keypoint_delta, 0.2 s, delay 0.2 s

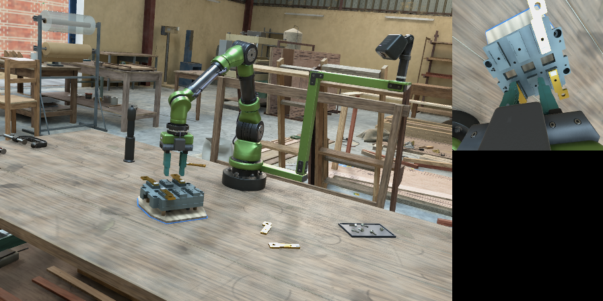R -121 416 1383, 0 100 -1, -94 0 -34, 38. Camera 532, 2 23 97, 99 -10 0

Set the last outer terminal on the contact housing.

R593506471498500487501500513
